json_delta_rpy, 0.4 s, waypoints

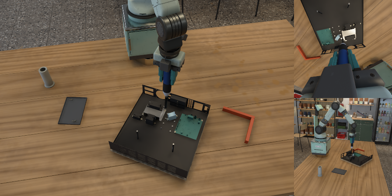R 421 -6 232, -1 0 -100, -53 -85 1, 32. Camera 1050 -164 892, -64 8 -76, 15 99 -2

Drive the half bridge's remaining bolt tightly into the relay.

{"arm": {"position": {"x": 25.6, "y": -0.9, "z": 11.4}, "rotation": {"roll": 0.0, "pitch": -0.1, "yaw": 0.1}, "grip": 0.01}}
